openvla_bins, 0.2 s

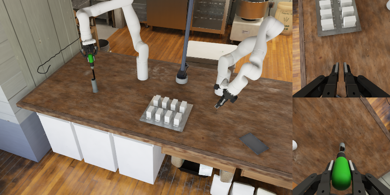R -407 -290 1789, 3 79 61, -90 29 -32, 34. L 448 42 1514, -33 58 74, 51 -55 66, 11. Camera 1190, -3 -78 -62

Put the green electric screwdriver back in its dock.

121 123 133 128 128 128 73 128 128 128 128 128 128 33
